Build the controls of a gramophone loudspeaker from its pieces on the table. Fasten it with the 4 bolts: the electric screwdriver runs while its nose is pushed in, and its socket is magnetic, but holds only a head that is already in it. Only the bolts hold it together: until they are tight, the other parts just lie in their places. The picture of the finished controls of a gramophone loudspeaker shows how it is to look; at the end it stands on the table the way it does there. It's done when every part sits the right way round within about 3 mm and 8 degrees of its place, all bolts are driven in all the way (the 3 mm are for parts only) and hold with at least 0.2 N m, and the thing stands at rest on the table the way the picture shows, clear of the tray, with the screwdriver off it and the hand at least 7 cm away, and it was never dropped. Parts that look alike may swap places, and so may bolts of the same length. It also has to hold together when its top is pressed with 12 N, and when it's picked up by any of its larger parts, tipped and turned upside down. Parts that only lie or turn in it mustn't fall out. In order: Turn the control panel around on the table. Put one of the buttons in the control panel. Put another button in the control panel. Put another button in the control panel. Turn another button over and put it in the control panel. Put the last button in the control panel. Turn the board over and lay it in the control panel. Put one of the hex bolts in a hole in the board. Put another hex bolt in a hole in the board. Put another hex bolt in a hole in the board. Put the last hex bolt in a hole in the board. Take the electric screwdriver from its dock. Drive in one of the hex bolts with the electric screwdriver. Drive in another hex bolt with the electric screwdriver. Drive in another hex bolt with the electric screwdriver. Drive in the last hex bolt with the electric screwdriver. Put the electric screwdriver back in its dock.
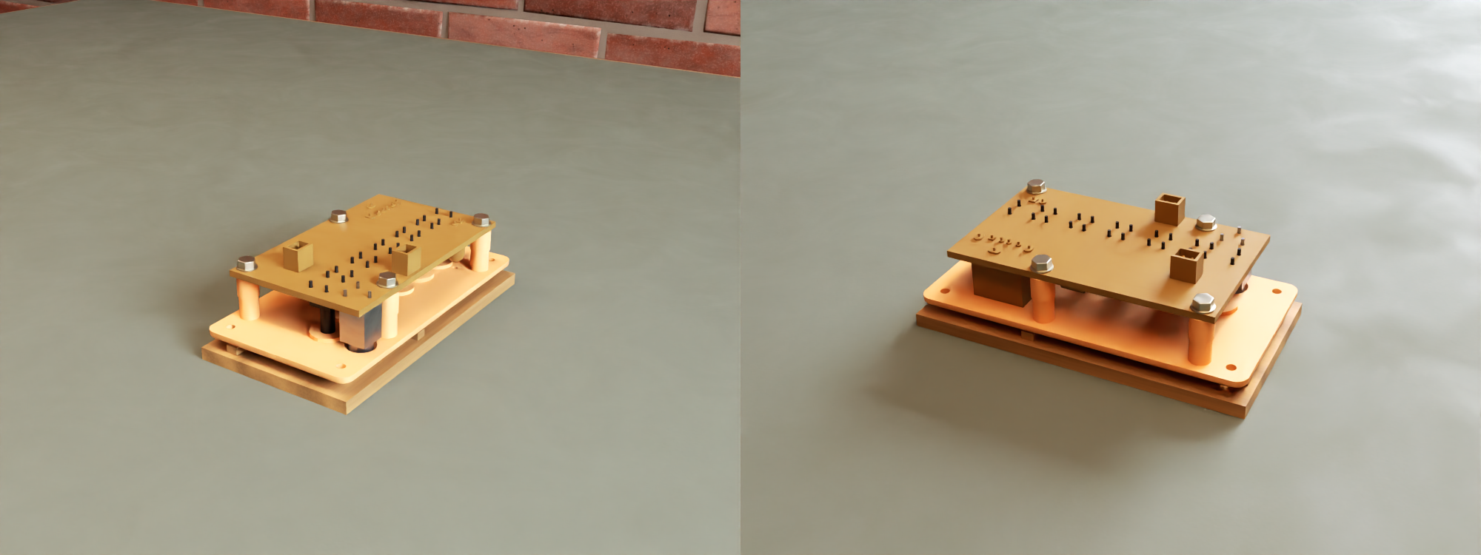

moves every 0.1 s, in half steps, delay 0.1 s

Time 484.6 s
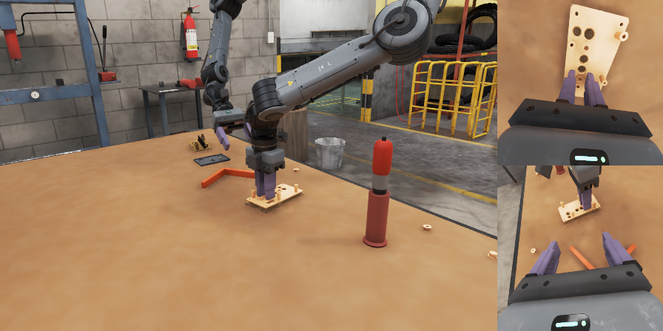C520 R492573505537557427411499454080e481467594 L507596460501600501567500426021e573499427

hold
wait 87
L500496500
L500488500
L503474499
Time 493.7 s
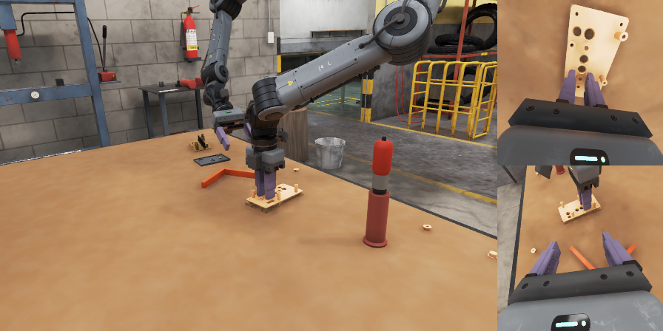C520 R492573505537557427411499454080e481467594 L507595460501600501567500426021e573499427

L506458499
L517454499500500500512
L540464500500502500500
L568478502e555514479
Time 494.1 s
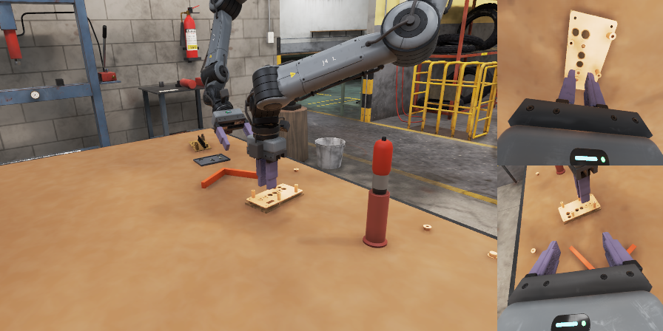C520 R492573505537557427411499454080e481467594 L510587460500600501567500426021e579501425

L590488502500504500500
L600496501500506500500
L603500501
L600500494499504497500
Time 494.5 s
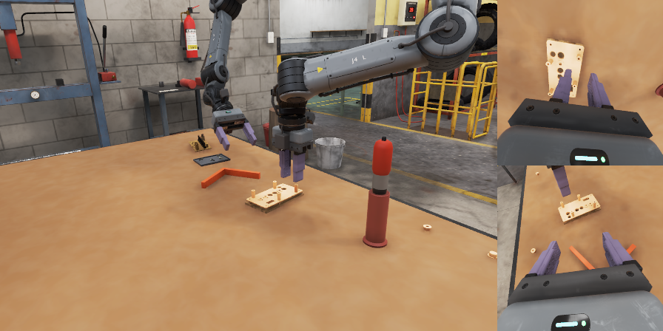C520 R492573505537557427411499454080e481467594 L530584460500600501565501424033e597503419

L598498486499506497500
L595498479500506500500e576476450
L594500471500506500500
L591500460500506500500
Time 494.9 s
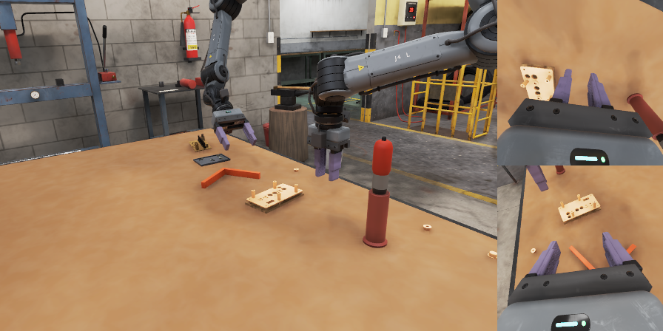C520 R492573505537557427411499454080e481467594 L552584456500600500562500421033e614499409

L587502452500506500500
L582504442
L574506436501504498500
L568506430500506500500
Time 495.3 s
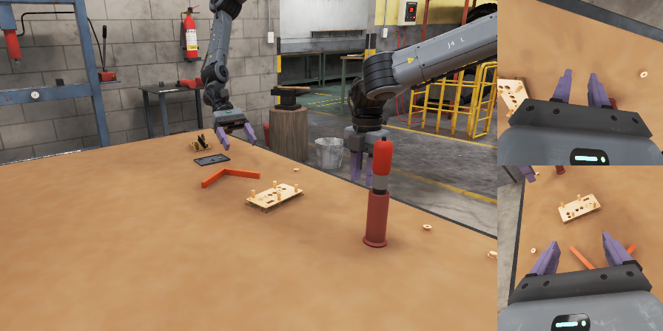C520 R492573505537557427411499454080e481467594 L571584445501600500559500419033e629487396

L563506427502506501500e543432449
L559508422502504501500
L551510419500504500500
L546514430500504500500
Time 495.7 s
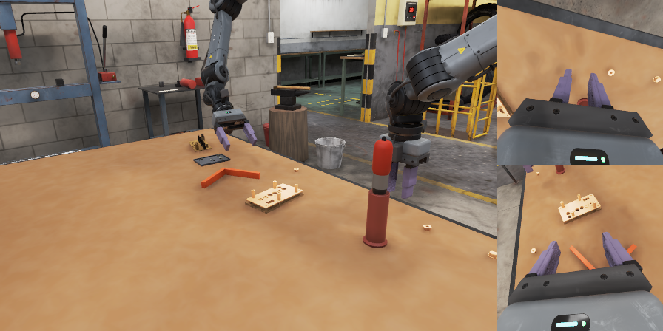C520 R492573505537557427411499454080e481467595 L585586428500600500556500417033e638472387

L536522445500504500500
L526526464
L511524483
L503518495
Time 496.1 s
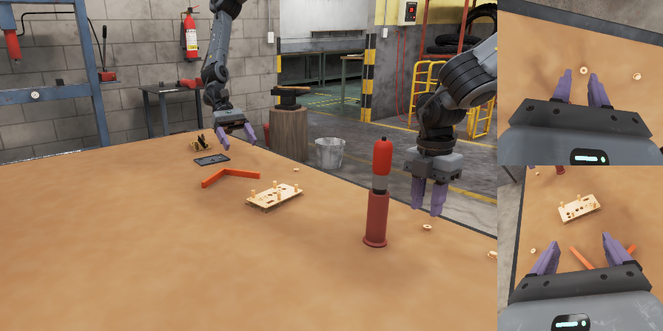C520 R492573505537557427411499454080e481467595 L592591417501600501553500415033e641469386

L501508498
hold
L500500500
hold
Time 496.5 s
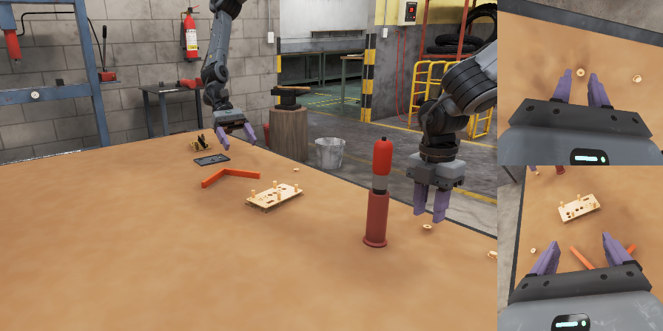C520 R492573505537557427411499454080e481467595 L592592417501600500554500416033e640470386

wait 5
L500506500
L498512499
L499518497
L499524497
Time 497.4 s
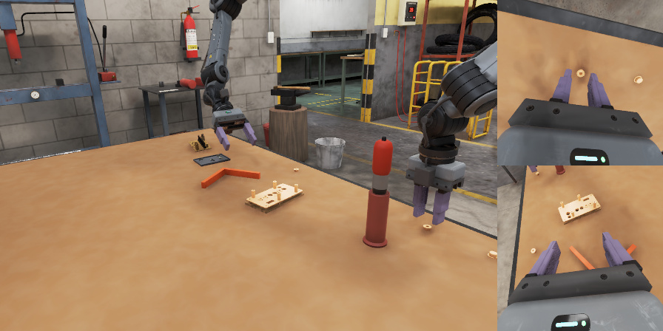C520 R492573505537557427411499454080e481467595 L592594417501600500553500415033e640471387

L501522498
L501516498
L498508499
L498504499
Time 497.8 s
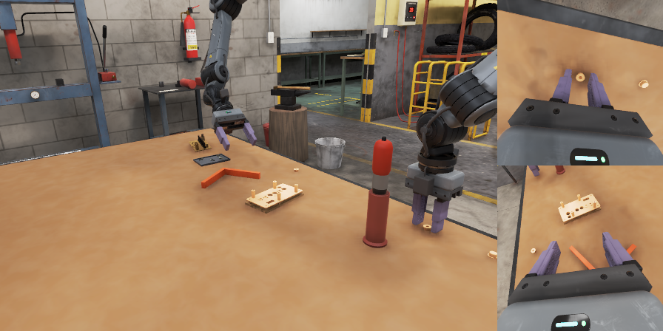C520 R492573505537557427411499454080e481467595 L592599416501600500554500416033e639474388

hold
hold
L500500500500500500497
hold
hold
